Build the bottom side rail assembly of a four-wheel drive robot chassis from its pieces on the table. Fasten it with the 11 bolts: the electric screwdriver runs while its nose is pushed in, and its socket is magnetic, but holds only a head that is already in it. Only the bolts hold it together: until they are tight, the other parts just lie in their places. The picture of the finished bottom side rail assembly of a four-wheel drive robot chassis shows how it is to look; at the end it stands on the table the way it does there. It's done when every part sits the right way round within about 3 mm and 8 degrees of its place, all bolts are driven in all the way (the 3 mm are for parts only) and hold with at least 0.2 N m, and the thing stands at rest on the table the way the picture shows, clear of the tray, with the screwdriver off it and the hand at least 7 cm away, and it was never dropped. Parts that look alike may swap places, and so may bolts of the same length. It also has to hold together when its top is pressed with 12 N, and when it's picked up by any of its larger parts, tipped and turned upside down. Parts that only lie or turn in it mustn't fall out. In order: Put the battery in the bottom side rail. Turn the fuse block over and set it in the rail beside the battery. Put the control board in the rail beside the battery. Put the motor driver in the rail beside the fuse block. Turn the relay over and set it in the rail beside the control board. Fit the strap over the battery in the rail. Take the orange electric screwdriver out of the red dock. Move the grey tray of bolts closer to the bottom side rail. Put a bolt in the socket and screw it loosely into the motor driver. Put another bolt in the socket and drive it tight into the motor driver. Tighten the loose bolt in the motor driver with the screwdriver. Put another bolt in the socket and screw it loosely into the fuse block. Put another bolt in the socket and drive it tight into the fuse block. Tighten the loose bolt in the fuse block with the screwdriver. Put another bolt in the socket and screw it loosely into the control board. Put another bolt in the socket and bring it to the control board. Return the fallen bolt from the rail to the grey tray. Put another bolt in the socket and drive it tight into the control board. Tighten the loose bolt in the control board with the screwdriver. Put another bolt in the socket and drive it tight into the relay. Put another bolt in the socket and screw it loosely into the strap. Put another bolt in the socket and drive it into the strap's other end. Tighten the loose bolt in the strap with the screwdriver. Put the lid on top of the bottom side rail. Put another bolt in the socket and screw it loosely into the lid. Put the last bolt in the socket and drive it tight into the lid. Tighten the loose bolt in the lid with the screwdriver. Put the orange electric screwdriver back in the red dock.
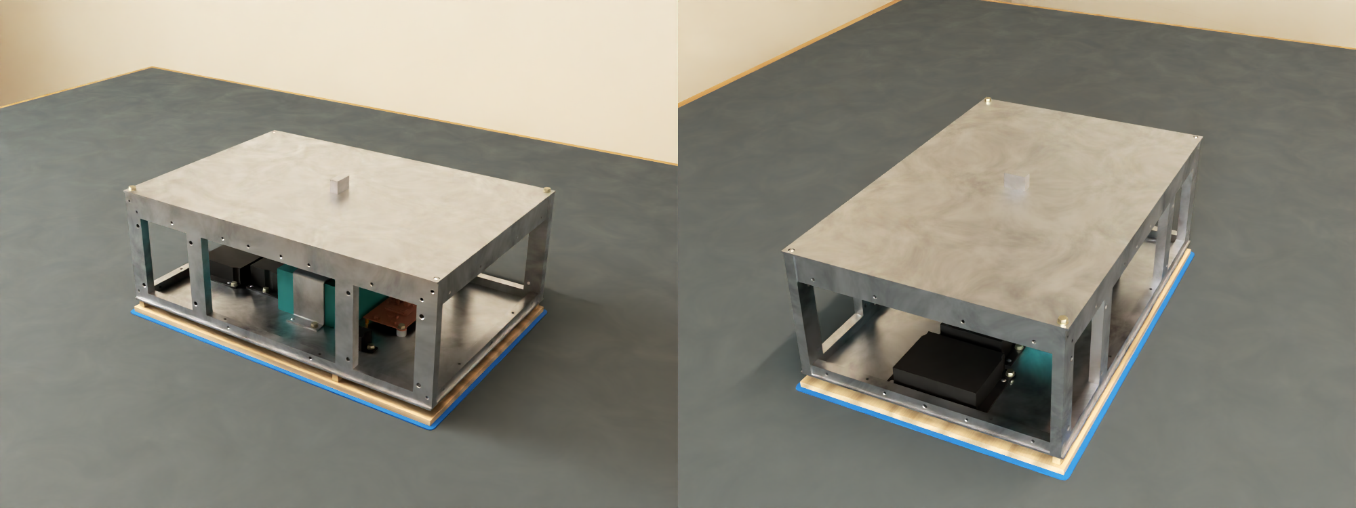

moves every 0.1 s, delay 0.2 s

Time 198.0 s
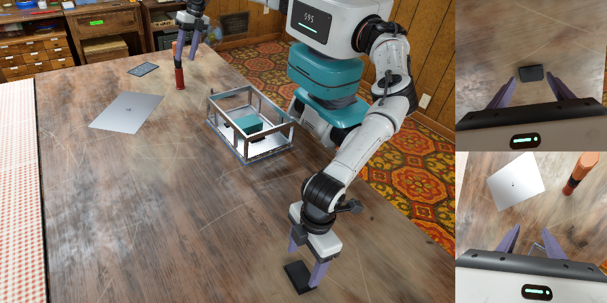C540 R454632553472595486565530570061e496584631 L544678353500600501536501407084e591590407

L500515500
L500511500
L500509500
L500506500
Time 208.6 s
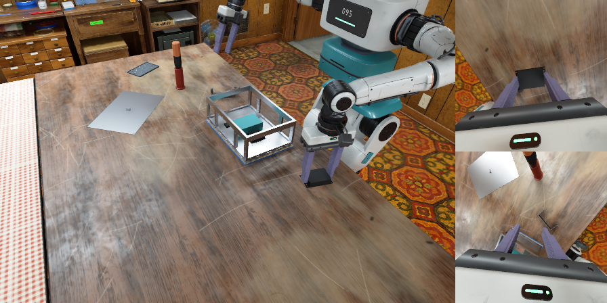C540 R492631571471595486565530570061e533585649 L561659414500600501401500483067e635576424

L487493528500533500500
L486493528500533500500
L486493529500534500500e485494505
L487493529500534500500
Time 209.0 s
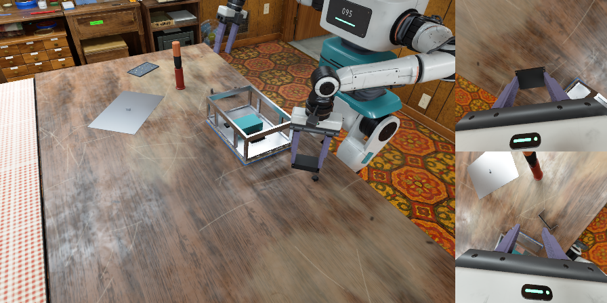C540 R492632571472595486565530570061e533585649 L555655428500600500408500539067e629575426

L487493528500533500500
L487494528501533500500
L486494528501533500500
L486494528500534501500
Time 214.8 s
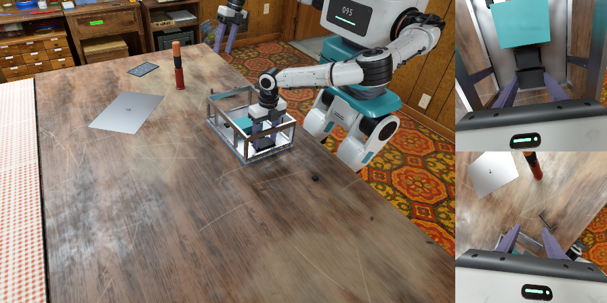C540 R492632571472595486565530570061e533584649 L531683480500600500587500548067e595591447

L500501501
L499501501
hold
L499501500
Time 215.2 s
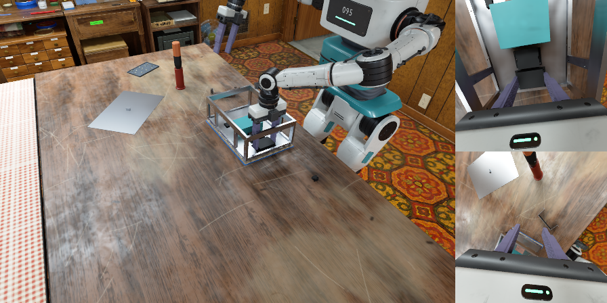C540 R492632571472595486565530570061e533584649 L531683480500600499587501549067e595591447

L500502499
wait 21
L500503499501500499505
hold
L500503499500500500509
hold
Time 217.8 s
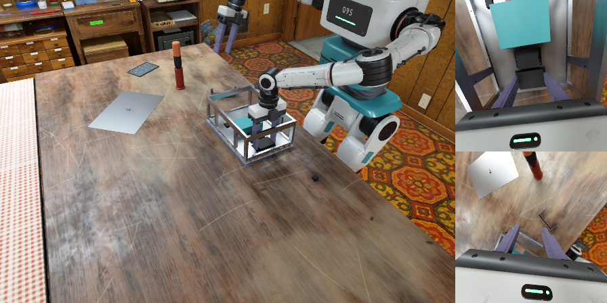C540 R492631571471595486565530570061e533584649 L531683480500600500587500548067e594591447

L500502500500500500514
hold
L500500500500501500487
hold
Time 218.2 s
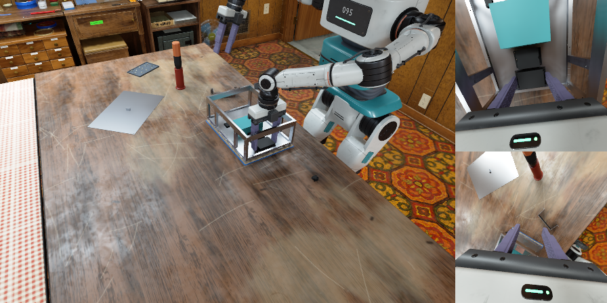C540 R492632571472595486565530570061e533584649 L531684480500600500587500548081e594591447

L500500499500500500500
L500500500
L500500500500500500510
hold
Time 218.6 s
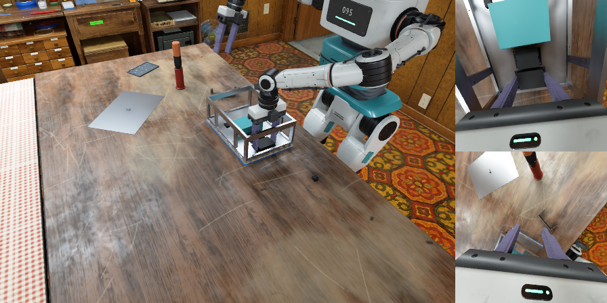C540 R492632571472595486565530570061e533584649 L531684480500600500588500548068e595591447

hold
hold
hold
hold
hold
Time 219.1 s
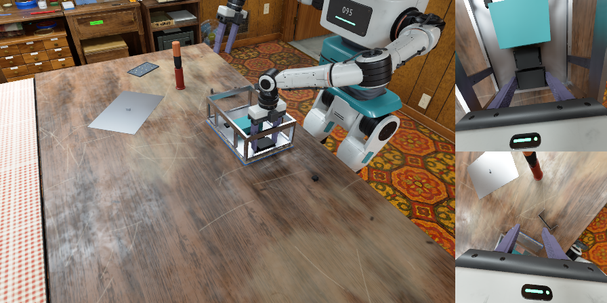C540 R492632571472595486565530570061e533584649 L531684480500600500588500548078e595591447

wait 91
L500498500
L500493500
L500484500
L500472500
L501462500500499500500
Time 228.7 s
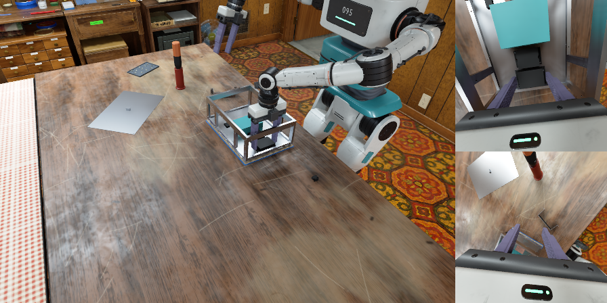C540 R492632571472595486565530570061e533584649 L532681480500600500588500548078e595591447

L501454499500498500500e505473496
L505452496500495499494
L512453490500488499500
L519459483500481499481
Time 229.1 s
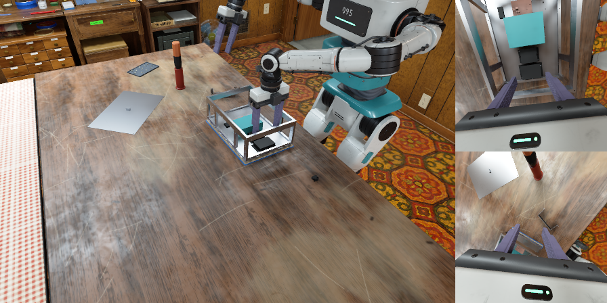C540 R492632571472595486565530570061e533584649 L532664480500600500587501550078e597582445

L527469476501474500500
L532482471500469500480
L535495468500467499500
L535507467500466499488
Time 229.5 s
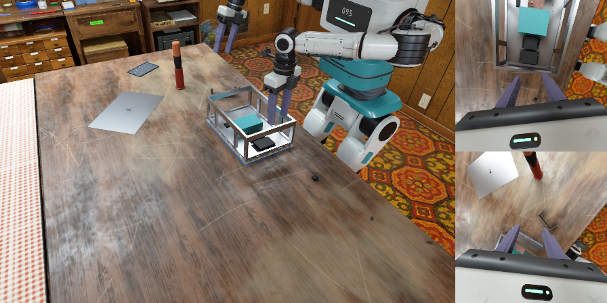C540 R492632571472595486565530570061e533584649 L541648471499600500566501575050e606573438

L534516466500466499500e538504481
L533522467500468499497
L532526470500470499500
L530531474500471499500
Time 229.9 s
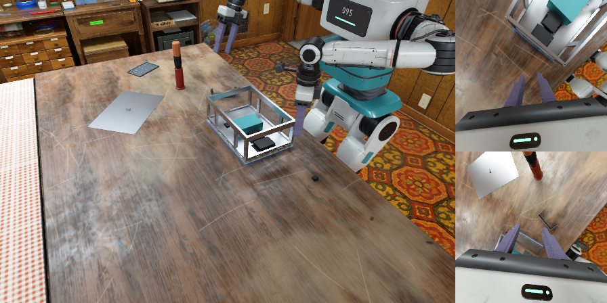C540 R492631571472595486565530570061e533584649 L558653455500600500516500599031e627574427

L527534476500473500500
L523534479500477500500
L519530483500481500500
L515524488500486500500
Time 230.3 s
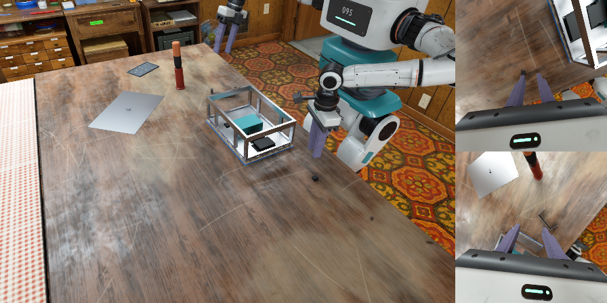C540 R492632571472595486565530570061e533584649 L570667444500600500475500597031e640580423

L511516493500491500500
L506509496499495500500e503499500
hold
hold
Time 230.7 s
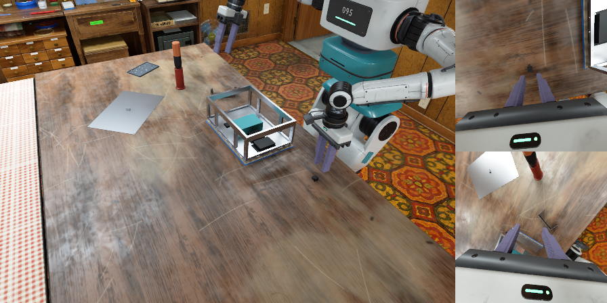C540 R492632571472595486565530570061e533584649 L575675440500600501461500592031e644583422

hold
hold
hold
hold
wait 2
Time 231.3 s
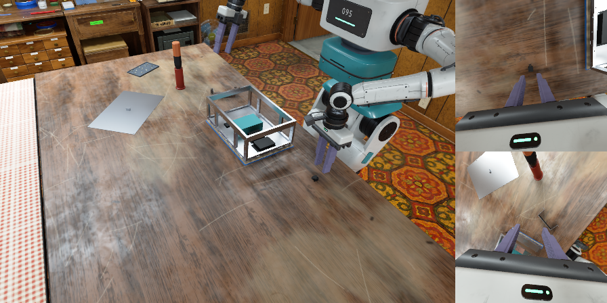C540 R492632571472595486565530570061e533585649 L575675440500600500460500592031e644582422

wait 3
L500502500
L499507500
L499514500
L499520500
L499521499
L499517500500500500500
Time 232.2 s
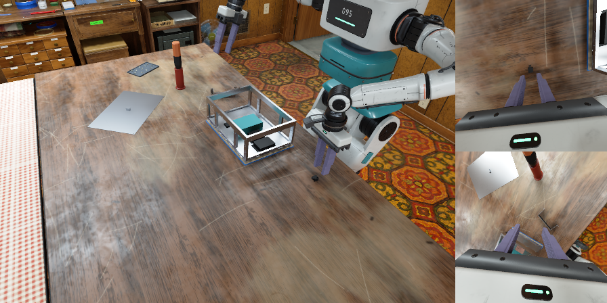C540 R492632571472595486565530570061e533585649 L575678440501600500460500592031e642583422

L500512501
L500508500
L500506499
hold
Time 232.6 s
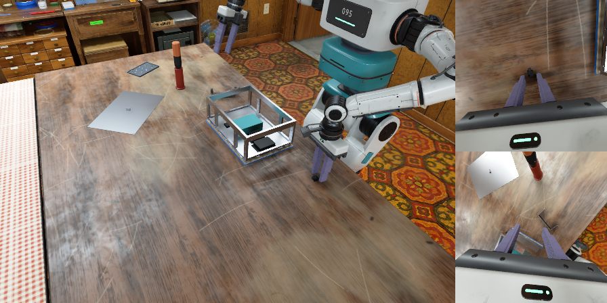C540 R492632571472595486565530570061e533585649 L574686440501600500460500592031e640586422

hold
L500500501500500500469
hold
L500500500
hold
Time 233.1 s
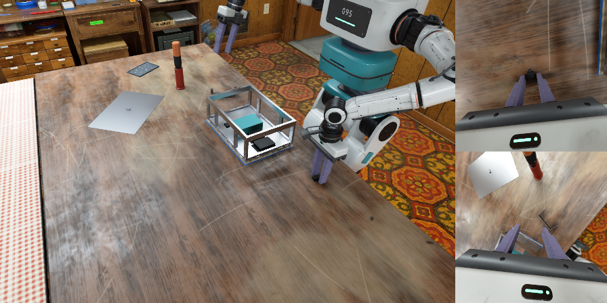C540 R492632571472595486565530570061e533585649 L574687440501600500460500592031e639587422

hold
hold
hold
hold
hold
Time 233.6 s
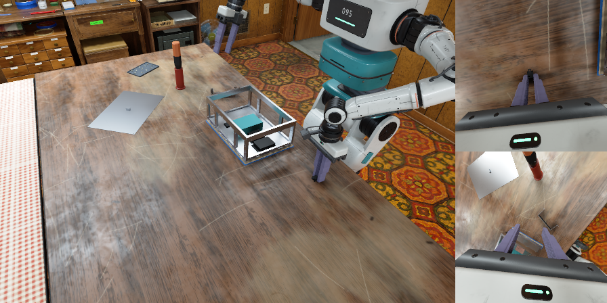C540 R492632571472595486565530570061e533585649 L574687440501600500460500592014e639587422

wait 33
R500500499500500500503 L500499500
R501500496498499499500 L500495500
R503500492495497498496 L500489501
R505501485491495497500 L500478503502499500500
R508501478487493496489 L498469506504498501500
R512500470482491495500 L490465517512496504500
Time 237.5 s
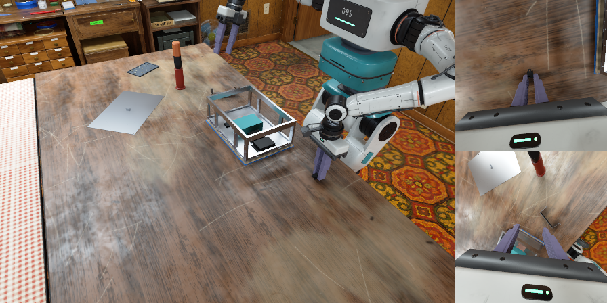C540 R493632567475594478563533570064e534586650 L574682441500600501460499592014e641585422

R515499465478489494488 L482465530521494506500e510495499
R518498461475487493500 L476465537527492507500
R519498459474487493495 L473467540529491507500
R521499459474487494500 L474467540529491507500
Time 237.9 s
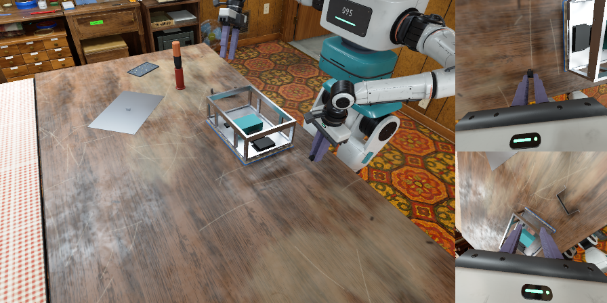C540 R498632555486587452556547568049e536588653 L569669450493597522454477586014e645583422

R523497460473487494496 L476466540529492506500
R526496462473488494500 L476465539530493506500
R527495463472489495500 L475465539530493505500
R530495464472489495500 L476465538531494504500
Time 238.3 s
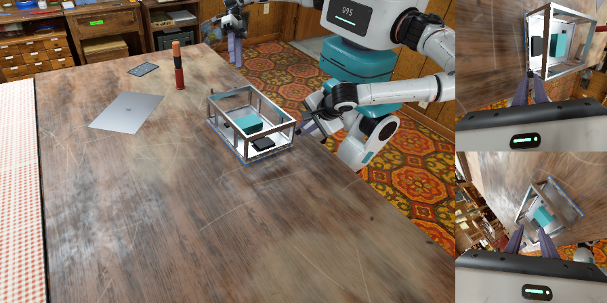C540 R507631537506562422550566556040e538595655 L558654467480578559449440561014e646586422

R531495466473489495500 L477464537531495503500e489515502
R531495468474490495500 L477463536531495503500
R530495472476492496500 L479464535529496502500
R526495478480494497500 L482469531526497502500
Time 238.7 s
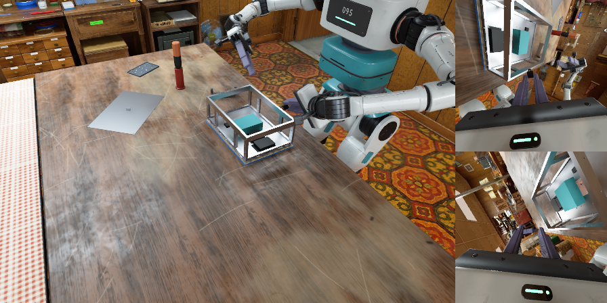C540 R520629522524525406548581534040e539608652 L548639483470543585448418524014e642592422

R521495484484495498500 L485474525521498501500
R514497489489496498500 L490482516515499501500
R508498493494498499500 L494489509509500501500
R504499497497499500500 L497495504
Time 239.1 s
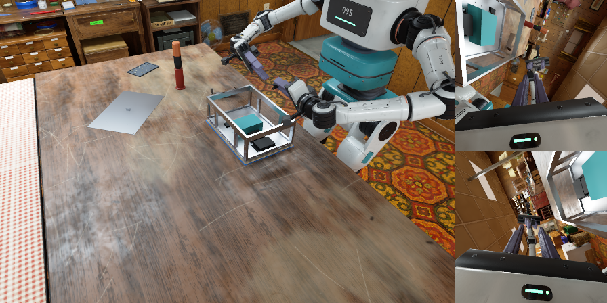C540 R531627513533498406549586515040e542625644 L540626496467511594450414492014e636600424

L500499502501500500500
hold
L500500500
hold
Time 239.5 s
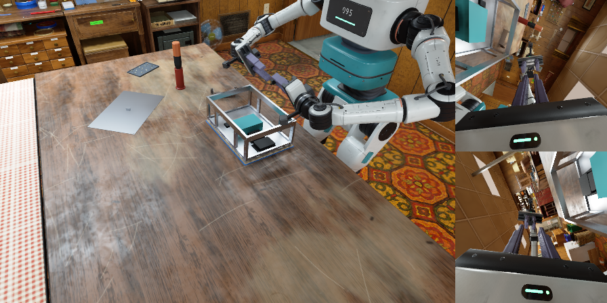C540 R532627512534493406550586512040e543628642 L539624498466505594450414487014e635603425

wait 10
R500500499
R501499495
R503499490501500499500
R505499483
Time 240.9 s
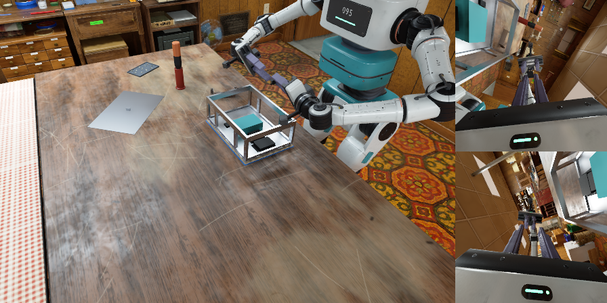C540 R532627511534494406550586512040e543629641 L539624498466505594450414487014e635603425

R506498478
R507498478
R507499482
R505500487
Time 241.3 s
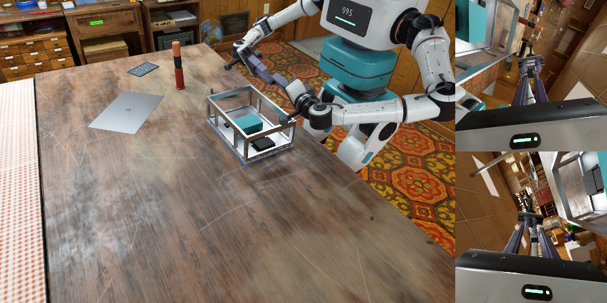C540 R534626505534494406550585513040e541629637 L539624498466505594450414487014e635603425

R504500491
R502499493
R502499494501500500500
hold
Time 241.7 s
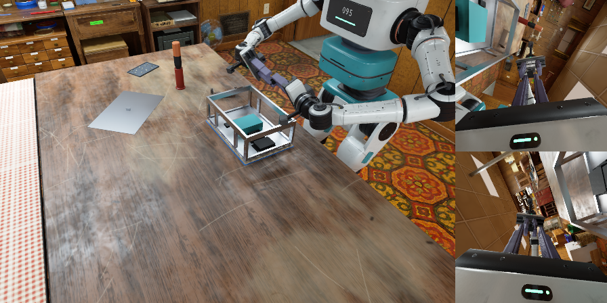C540 R536626498534494406550585513040e539630631 L539624498466505594450414487014e635603425

R501500499
R500500500500500500460
hold
hold
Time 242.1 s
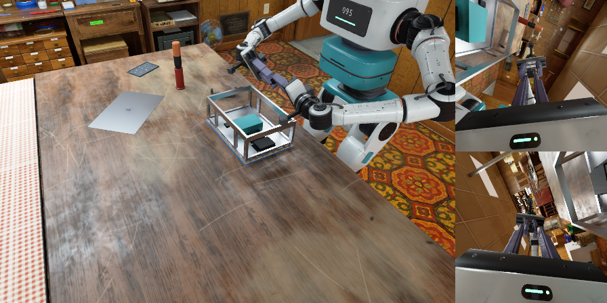C540 R537626497534495406550585514040e539630631 L539624498466505594450414487014e635603425

hold
hold
hold
hold
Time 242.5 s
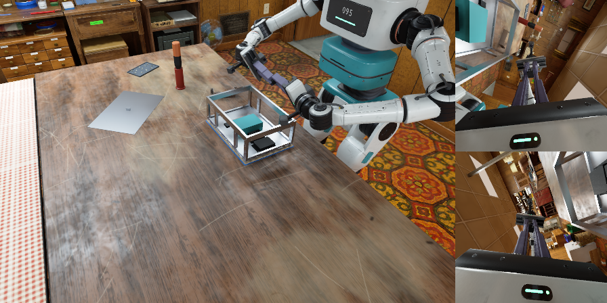C540 R537626497534495406550585514014e539630631 L539624497466505594450414487014e635603425

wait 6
L500500501500500500518
hold
hold
hold
hold
hold
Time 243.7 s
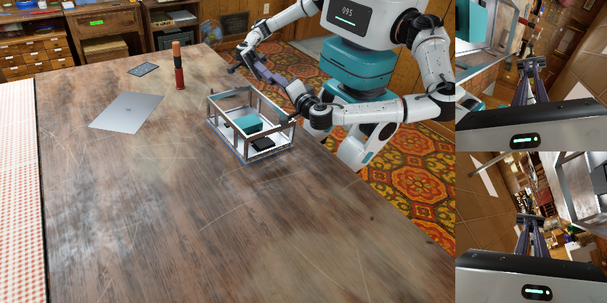C540 R537626497534495406550585514014e539630631 L539624498466505594450414487026e635603425

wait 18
L500500500
L500500499
L501499496
L503499491
L506499486
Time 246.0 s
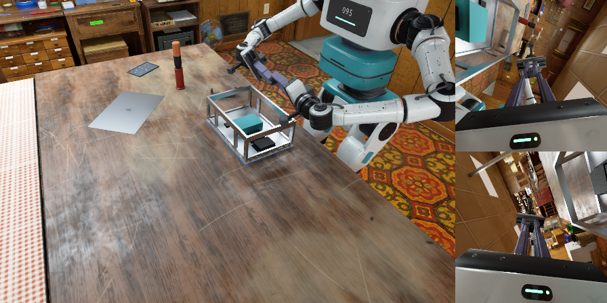C540 R537626497534495406550585514014e539630631 L540624497466505594450414487032e635603425

L508499480
L509498475
L510499471497500500500
L510501469493499500500
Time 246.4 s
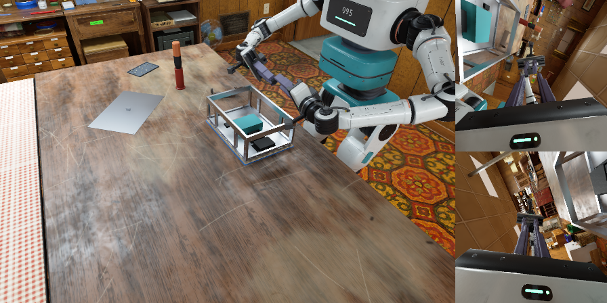C540 R537626497534495406550585514014e539630631 L542624490466505594450414487032e638602424

R500502502503500500500 L509504470487497500500e516482495
R499505503507500499500 L507505474481496501500
R497509506515501498500 L506505478478495501500
R496514510524501497500 L506506479477495500500
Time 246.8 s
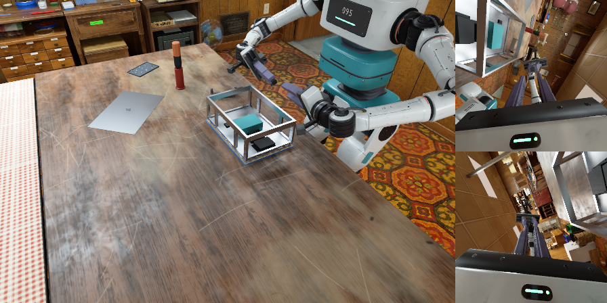C540 R537627497534499406551584518014e537627632 L546625476462522590451413501032e646595422

R494518513530502496500 L506506479476496499500
R493520515532504496500 L505506479476497498500
R492520517533506496500 L505506479476498498500
R491518518533508497500 L505505478476498498500
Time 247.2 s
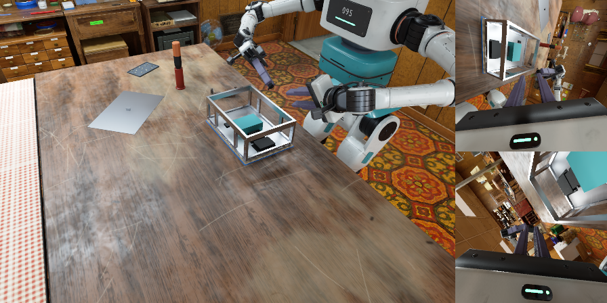C540 R535634503532535412556568547014e529605635 L549627467457552574449418528032e653587421

R491517519533509498500 L506505478476499498500
R491517519533511499500 L506506478477499497500
R491517519532512500500 L506506477477499497500
R491517519532513501500e497460464 L506505477476500496500
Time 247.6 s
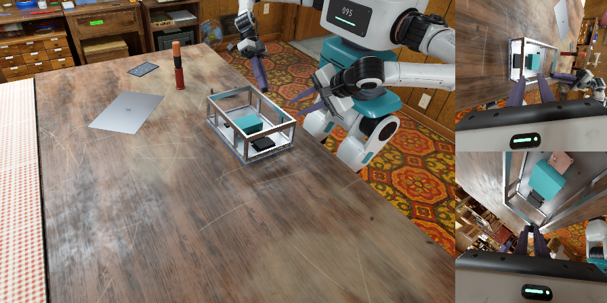C540 R531642511523572434566538565014e524584628 L551629457458576550446435553032e655582422

R491516519531514503500 L507504476476500495500e495487501
R490514520530515505500 L507503476477500495500
R491516520528515506500 L506501477477500495500
R492521519526514507500 L506502478478501494500
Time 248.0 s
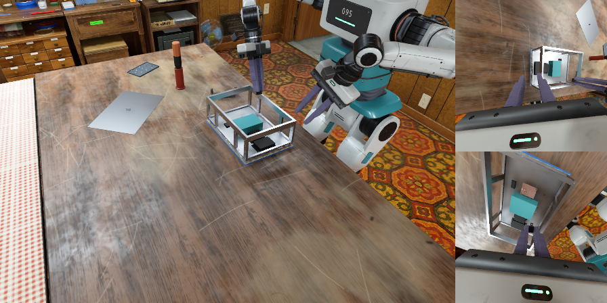C540 R526648520510595470579511560014e524568612 L554631446463591520443461572032e653577422

R494526514519511506500 L505501480481501494500
R498530508511506503500 L505500484484500495500
R500533504505503501500 L504500490488500496500
R500534502 L503500494493500497500
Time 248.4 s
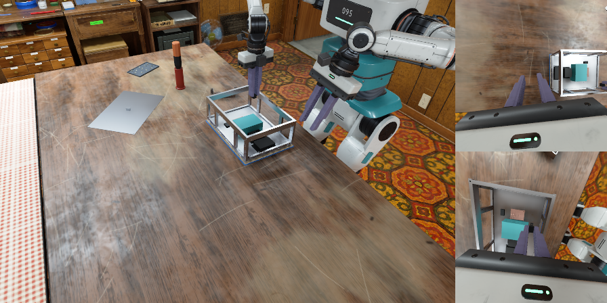C540 R524657525500600497587502549014e525564599 L556631439470595496442485580032e650575422

R500533500 L501500497497500499500
R500532500
R500525499 L500500500
R500517499
